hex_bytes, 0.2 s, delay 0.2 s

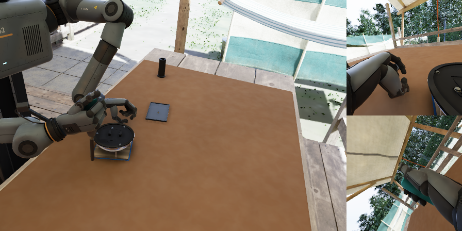R -155 394 669, 46 -34 82, 83 -16 -53, 0, tips 71 93 78, 24 39 90, 6 27 75, -12 26 69. L -113 682 967, 57 77 -28, -78 39 -49, 2, tips 17 -33 108, 25 -59 109, 6 -44 75, -13 -40 67. Base. Camera 1478, 6 55 83, 99 -10 0

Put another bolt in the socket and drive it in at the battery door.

7BC7638E6884818831FFF800800800800800800800800800800800800800800800800800800FCA800800800800800800800800800800800800800800800
